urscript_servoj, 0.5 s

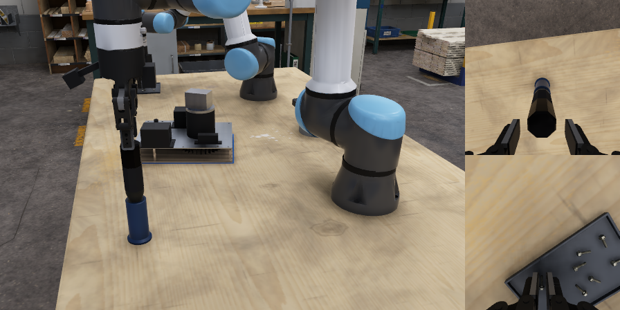R joints -38 15 124 139 90 3, 508 -597 36, -2 0 -100, -66 -75 1, 8. L joints -19 3 105 108 90 -26, 569 453 226, 1 0 -100, -12 -99 0, 52. Camera 562 1199 510, -22 -88 -41, -97 24 0
servoj([-0.6586, 0.2643, 2.1656, 2.4258, 1.5715, 0.0579]) # right
rq_move(230) # right
servoj([-0.3280, 0.0470, 1.8363, 1.8778, 1.5663, -0.4478]) # left
rq_move(99) # left

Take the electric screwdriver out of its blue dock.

servoj([-0.6574, 0.2821, 2.1726, 2.4510, 1.5711, 0.0685]) # right
rq_move(229) # right
servoj([-0.3281, 0.0806, 1.9075, 1.9832, 1.5666, -0.4468]) # left
